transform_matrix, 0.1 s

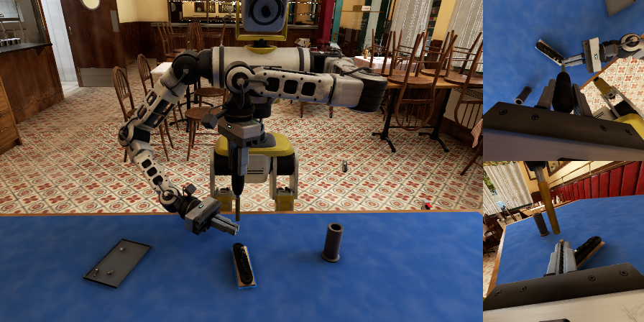R 377 -86 69, 50 86 -12, 86 -51 0, 4. L 381 -77 258, 0 0 -100, -86 -50 0, 31. Base. Camera 1024 -98 588, -90 4 -44, 4 100 2
right matrix: 0.062 0.863 0.502 0.377 0.105 -0.506 0.856 -0.086 0.993 0.000 -0.122 0.069; gripper: 0.004
left matrix: 0.503 -0.864 0.001 0.381 -0.864 -0.503 -0.005 -0.077 0.005 0.001 -1.000 0.258; gripper: 0.031
base: 0.000 0.000 0.000

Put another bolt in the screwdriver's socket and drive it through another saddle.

right gripper: 0.006
left matrix: 0.502 -0.865 0.000 0.383 -0.865 -0.502 -0.005 -0.080 0.004 0.002 -1.000 0.251; gripper: 0.000
